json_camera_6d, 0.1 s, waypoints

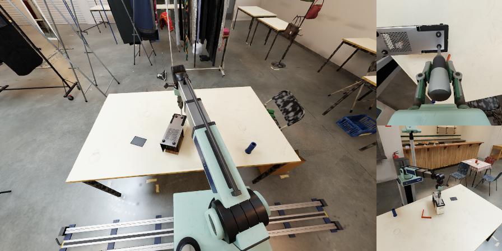R -54 -164 894, 2 62 79, 25 -76 59, 34. Base. Camera 1678, 0 -63 -78
{"arm": {"position": [-0.054, -0.164, 0.894], "rotation": [-0.968, -0.188, 0.169, 0.252, -0.764, 0.594], "gripper": 0.034}, "base": [0.000, 0.000, 0.000]}

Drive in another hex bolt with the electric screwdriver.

{"arm": {"position": [-0.054, -0.162, 0.896], "rotation": [-0.968, -0.190, 0.165, 0.252, -0.761, 0.598], "gripper": 0.000}, "base": [0.000, 0.000, 0.000]}
